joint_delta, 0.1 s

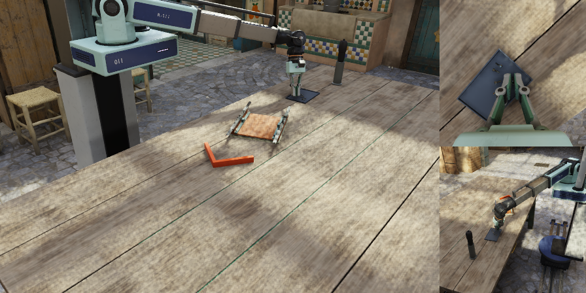R joints -57 77 149 149 -20 -81 -78, 509 568 27, 26 -22 -94, -65 -76 0, 6. Torso joints 680. Base. Camera 1292 -750 610, -60 63 -50, 73 68 0

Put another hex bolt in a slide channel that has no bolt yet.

R500496500500500504501499 B500500500
